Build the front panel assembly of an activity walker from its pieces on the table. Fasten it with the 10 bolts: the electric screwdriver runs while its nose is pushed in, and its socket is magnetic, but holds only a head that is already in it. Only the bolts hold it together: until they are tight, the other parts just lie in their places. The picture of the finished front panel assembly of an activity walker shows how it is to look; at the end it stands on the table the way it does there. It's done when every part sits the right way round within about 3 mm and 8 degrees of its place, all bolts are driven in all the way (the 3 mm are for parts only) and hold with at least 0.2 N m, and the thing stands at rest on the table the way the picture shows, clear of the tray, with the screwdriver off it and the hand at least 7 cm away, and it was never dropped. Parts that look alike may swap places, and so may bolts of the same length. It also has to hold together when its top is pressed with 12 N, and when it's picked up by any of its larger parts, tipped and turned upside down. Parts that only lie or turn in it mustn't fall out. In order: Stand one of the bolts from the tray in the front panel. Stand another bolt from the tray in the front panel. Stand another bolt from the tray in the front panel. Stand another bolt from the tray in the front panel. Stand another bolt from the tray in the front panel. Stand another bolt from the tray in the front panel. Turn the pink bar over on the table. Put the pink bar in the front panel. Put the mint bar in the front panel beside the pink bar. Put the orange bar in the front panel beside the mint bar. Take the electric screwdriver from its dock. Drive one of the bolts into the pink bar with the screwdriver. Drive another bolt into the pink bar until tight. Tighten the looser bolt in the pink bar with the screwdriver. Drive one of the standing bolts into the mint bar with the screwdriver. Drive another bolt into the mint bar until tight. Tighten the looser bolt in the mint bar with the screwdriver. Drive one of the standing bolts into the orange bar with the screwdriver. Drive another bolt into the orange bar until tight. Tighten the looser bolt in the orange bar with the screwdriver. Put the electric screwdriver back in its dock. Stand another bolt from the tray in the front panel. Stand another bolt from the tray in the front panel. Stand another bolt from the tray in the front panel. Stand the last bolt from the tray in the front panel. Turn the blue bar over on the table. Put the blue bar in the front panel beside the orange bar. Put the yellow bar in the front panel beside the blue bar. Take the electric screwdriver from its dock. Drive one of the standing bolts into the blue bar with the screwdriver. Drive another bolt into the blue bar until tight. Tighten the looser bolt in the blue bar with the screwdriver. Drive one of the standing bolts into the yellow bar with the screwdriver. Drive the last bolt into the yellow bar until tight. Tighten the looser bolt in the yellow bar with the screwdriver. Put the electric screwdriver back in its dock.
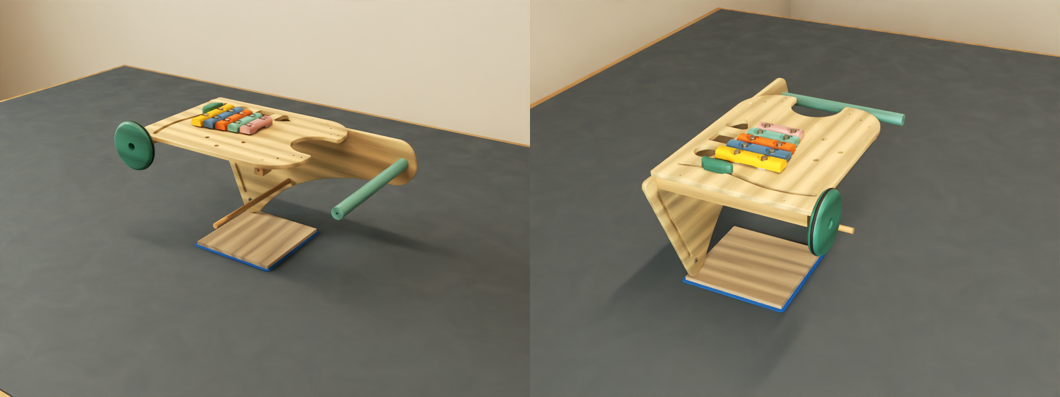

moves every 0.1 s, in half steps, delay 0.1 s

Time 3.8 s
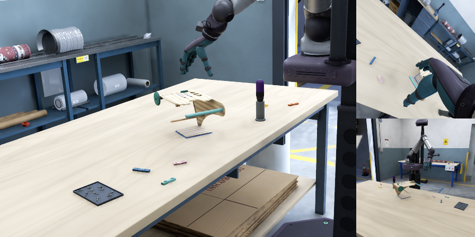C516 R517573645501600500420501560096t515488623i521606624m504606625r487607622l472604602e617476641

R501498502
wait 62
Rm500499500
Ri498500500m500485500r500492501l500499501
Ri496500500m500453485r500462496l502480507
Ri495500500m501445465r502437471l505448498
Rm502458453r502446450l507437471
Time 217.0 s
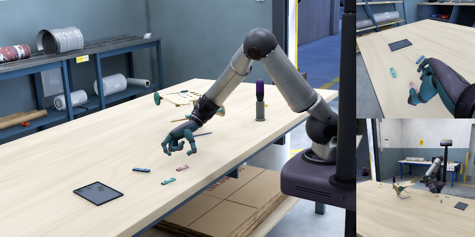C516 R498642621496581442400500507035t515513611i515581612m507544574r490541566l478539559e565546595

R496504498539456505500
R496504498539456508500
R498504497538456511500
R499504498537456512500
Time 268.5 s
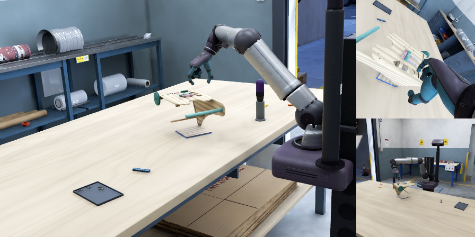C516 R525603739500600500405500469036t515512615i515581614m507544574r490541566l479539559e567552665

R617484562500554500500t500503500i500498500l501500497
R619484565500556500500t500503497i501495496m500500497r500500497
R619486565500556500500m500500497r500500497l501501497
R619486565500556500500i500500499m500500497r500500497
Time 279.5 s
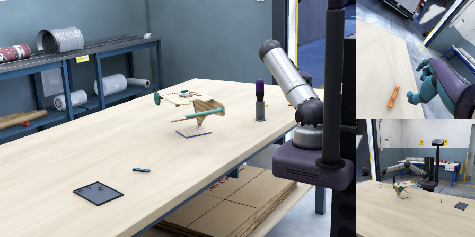C516 R650638804511599510591486540044t515506619i515587621m507544574r490540566l479539559e596568703

R452516481478494524500
R470508487487496516500
hold
hold
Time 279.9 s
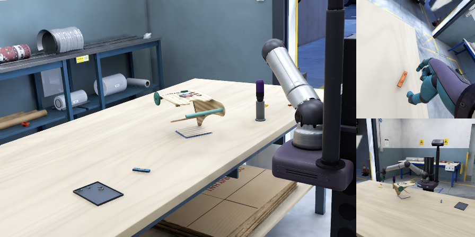C516 R643641801500600500590500543044t515506619i515587621m507544574r490540566l479539559e598568703

hold
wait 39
R498502501
R498512508
R498520516
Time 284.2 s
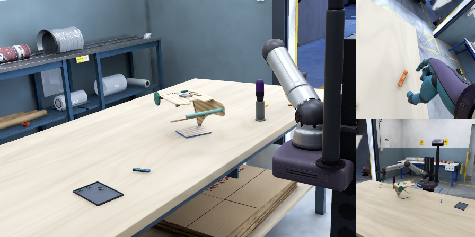C516 R643641802500600499590501543044t515506619i515587621m507544574r490540566l479539559e598568703

R499520517
R500514514
R501510509
R501506504
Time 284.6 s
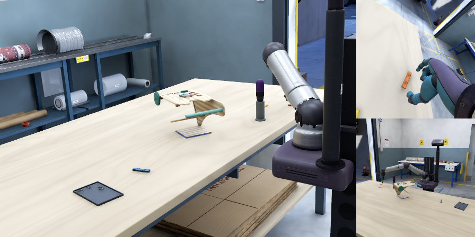C516 R643645805500600499590501543044t515506619i515587621m507544574r490540566l479539559e599572706

hold
hold
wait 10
R500500500
R501506502
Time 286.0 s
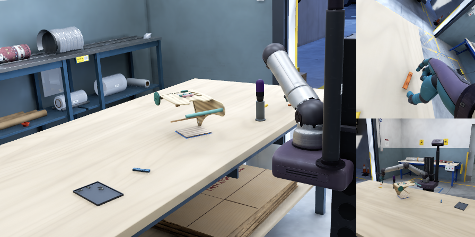C516 R643645805500600499590501543044t515506619i515587621m507544574r490540566l479539559e599573707

R502510503
R502510503
R501510504
R499510503501502502500
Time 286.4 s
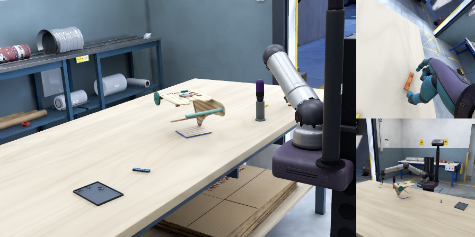C516 R643647806500600499590501543044t515506619i515587621m507544574r490540566l479539559e600574707

R499512503
R501510502
R501508502
R503506501
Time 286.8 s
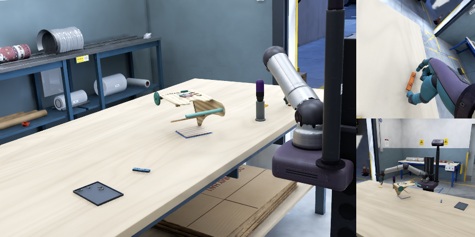C516 R643649807499600500591501542044t515506619i515587621m507544574r490540566l479539559e600576708

R502504499
R501504497
R501504497
R501506497
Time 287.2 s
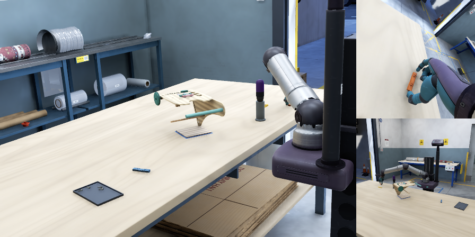C516 R643651807499600500591501542044t515506619i515587621m507544574r490540566l479539559e600577709

R502506499
hold
R499504498
R499504498
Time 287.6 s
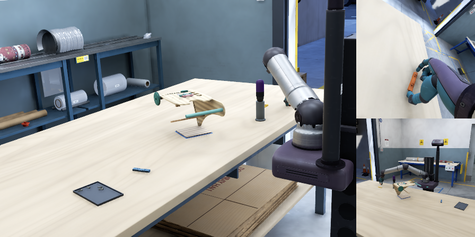C516 R643652807499600500591501542044t515506619i515587620m507544574r490540566l479539559e600577709

hold
R501498497
Rt500500501
Ri501500501
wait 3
Rt500502498i500499499
R499502498t500505500i500496500r500500499
R499504498t500508500i500492500m500500497r500500497l500500497
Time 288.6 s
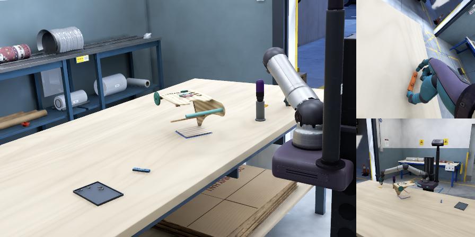C516 R643652807499600500591501542042t515508619i515587620m507544574r490540566l479539559e600577709

R501506497t500507500i500492500l501500497
R501510497m500500497r500500497
Rm500500497r500500497l501501498
R501512497m500500497l500500498
Rt501503499m500500497r500500497l500500498
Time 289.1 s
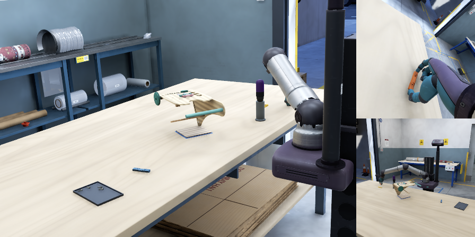C516 R643652807499600500591501542036t515512620i515583621m507544570r490540562l480539556e600578709

R501510497m500500497r500500497l500500498
R502504496m500500497l500500498
R501496497m500500497r500501497l500501498
R501484497t500501500m500500497l500501498
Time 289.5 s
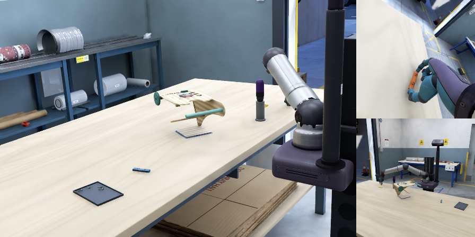C516 R643652807499600500591501542035t515513619i515583620m507544566r491540559l479540553e600578709

R501476497m500501498
R501476497r499501499l500501499
Rt499502499i501495499m500501499
Rr499501499
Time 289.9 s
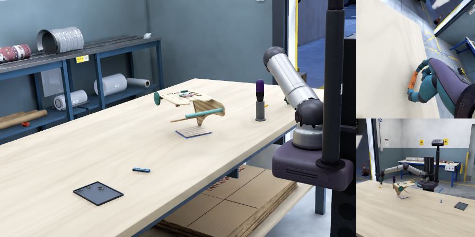C516 R643649807499600500591501542036t516513620i515583621m507545563r490541557l479541552e600577709

R502496499r500502499
hold
hold
hold
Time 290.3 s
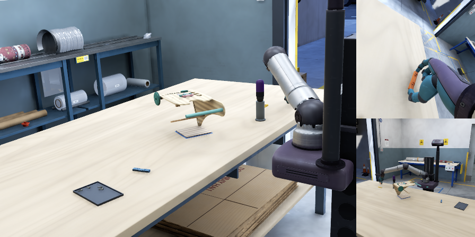C516 R643649807499600500591501542036t515513619i515583620m507545563r490543556l478541551e600576709

hold
R497494495i500496500
R485474488500492500500
R470450479500480500500
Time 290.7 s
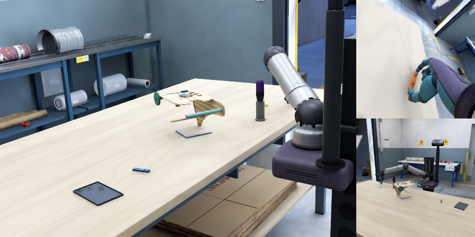C516 R643648807499600500590501543036t515513619i515583620m507545563r490543556l478541551e600575708

R448426465500464500500
R430416453500450500500
R419412446500442500500
R413414445500438500500
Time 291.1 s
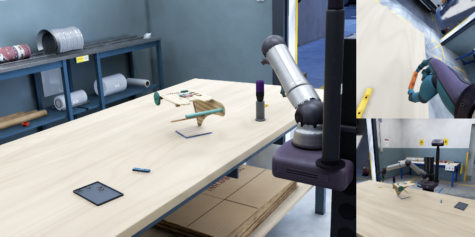C516 R634637802499600499579501561036t515513619i515583620m507545563r490543556l478541551e597564700

R413414445500436500500
R415412444500436500500
R416408445500436500500
R417408447500436500500
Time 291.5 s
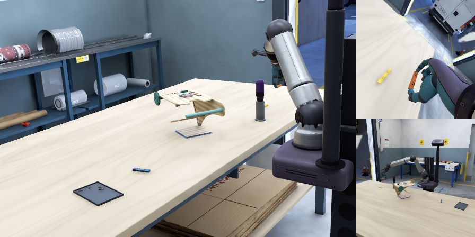C516 R617620791500600499546501589036t515513619i515583620m507545563r490543556l478541551e600545680

R418406449499436503500
R417406447499436503500
R417404447498436501500
R414406446500436500500
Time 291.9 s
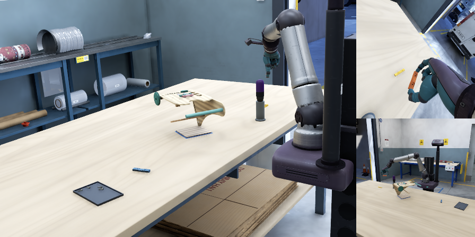C516 R603604783499600499510501600036t515513619i515583620m507545563r490543556l478541551e608537668

R414406446500436500500
R412406443499436503500
R412410443499436503500
R411418441498436501500
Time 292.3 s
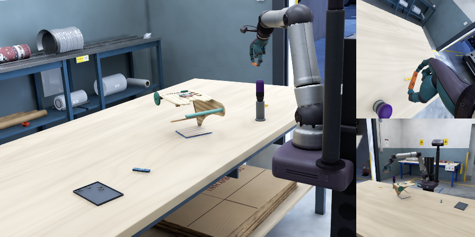C516 R589590775500600499476501597036t515513619i515583620m507545563r490543556l478541551e611534662

R404432439500436500500
R397450434498436501500
R393478429498436501500
R392504427498438501500
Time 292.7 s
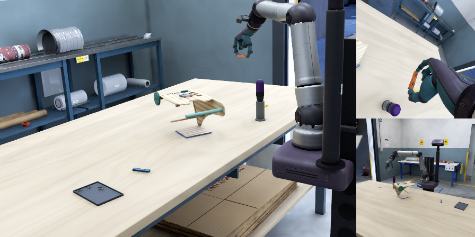C516 R572579764500600499442501581036t515513619i515583620m507545563r490543556l478541551e612533658

R393526429498438501500
R392536430499438503500
R391540433499436503500
R391542433499436503500
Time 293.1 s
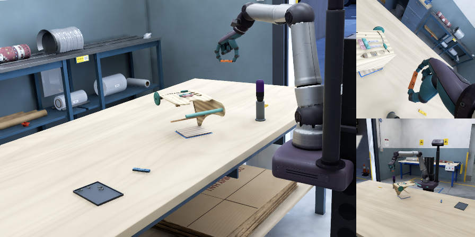C516 R553583752500600499416501554036t515513619i515583620m507545563r490543556l478541551e612533658

R394542433500436500500
R395544432500436500500
R395544432500436500500
R394546433498436501500
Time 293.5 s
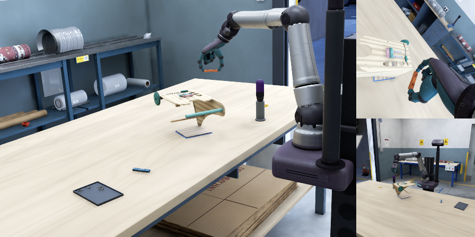C516 R534591741501600499402501518036t515513619i515583620m507545563r490543556l478541551e609535664

R395546435498438501500
R397544438499440503500
R409540442501446502500
R424536447501452502500
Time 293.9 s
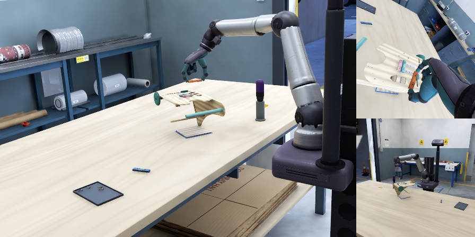C516 R514600729501600499403501477036t515513619i515583620m507545563r490543556l478541551e600541675

R444532458500464500500
R461530470498476501500
R477522484
R490512492
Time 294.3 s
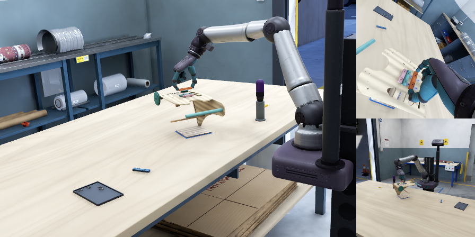C516 R506605723501600499408501461036t515513619i515583620m507545563r490543556l478541551e596545679

R498504497500498500500
hold
hold
hold
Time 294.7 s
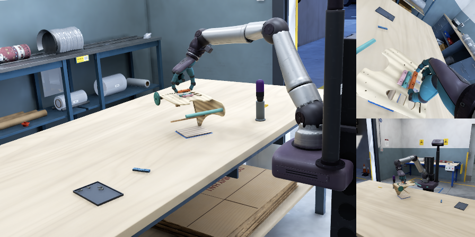C516 R505606722501600499409501460036t515513619i515583620m507545563r490543556l478541551e595546680

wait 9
R503502501
R501508502501502502500
R502512503
R503510501
R503508501
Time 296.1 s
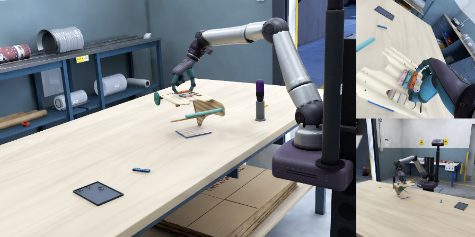C516 R505607723501600499408500460036t515513619i515583620m507545563r490543556l478541551e595546680

hold
R502504499
R502504499
R504504499
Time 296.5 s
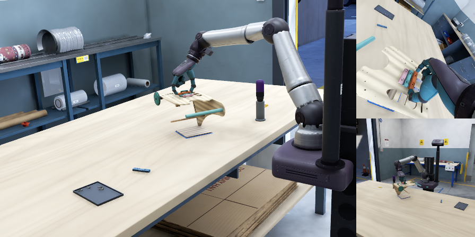C516 R505609723501600499408500460036t515513619i515583620m507545563r490543556l478541551e595546680

R504504499
R503504498
R502504499
R502504499
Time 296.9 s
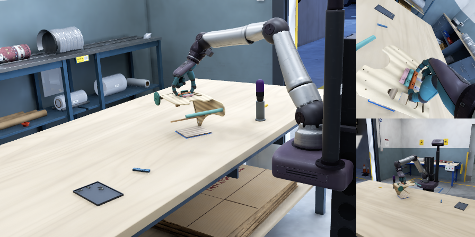C516 R505610723501600499408500460036t515513619i515583620m507545563r490543556l478541551e595546680

hold
R502502499
hold
hold
